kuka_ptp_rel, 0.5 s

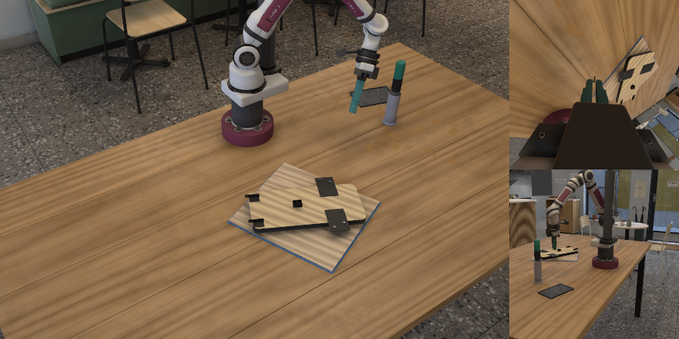R joints -60 27 111 -48 72 4, 244 219 144, 23 -42 -88, 75 -50 44, 6. Camera 1183 -754 1045, -63 42 -65, 55 83 0

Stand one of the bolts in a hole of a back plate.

PTP_REL {A1 9.12, A2 5.56, A3 -2.95, A4 -11.78, A5 9.32, A6 -20.22}
GRIP(0.0)
